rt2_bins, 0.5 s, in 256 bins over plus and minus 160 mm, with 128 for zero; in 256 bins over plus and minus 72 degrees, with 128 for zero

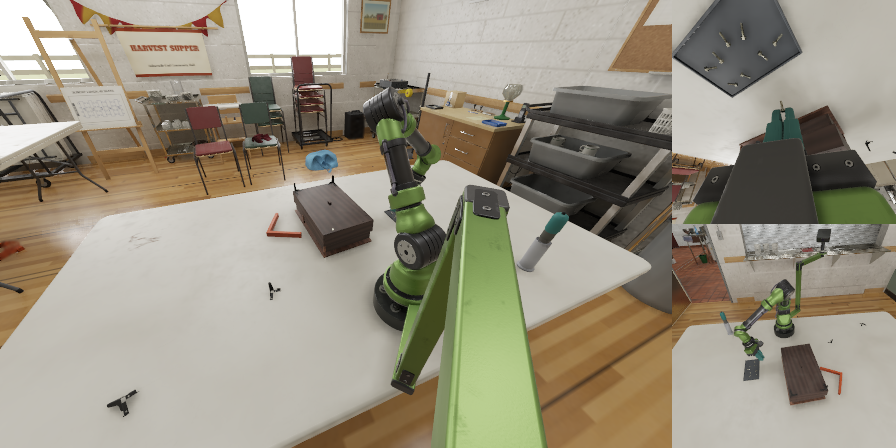R 115 -339 86, 34 17 -93, -43 90 1, 6. Camera 16 421 561, 33 -73 -60, -91 -41 0

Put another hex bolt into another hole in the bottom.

0 152 202 176 163 71 127 255
